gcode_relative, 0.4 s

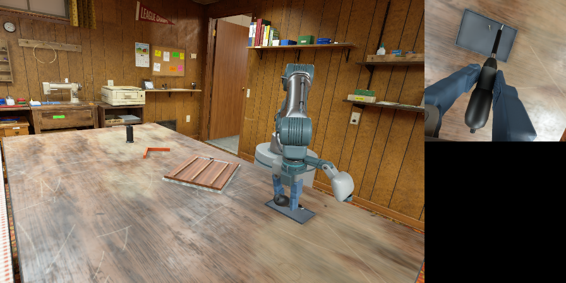R 556 367 836, -25 -1 -97, -6 100 0, 30. Base. Camera 1193 682 1213, -64 -71 -28, -75 66 7

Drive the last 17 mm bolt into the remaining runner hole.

G91 G1 X2.4 Y-3.7 Z1.4 A0.0 B0.0 C0.0 S21.4
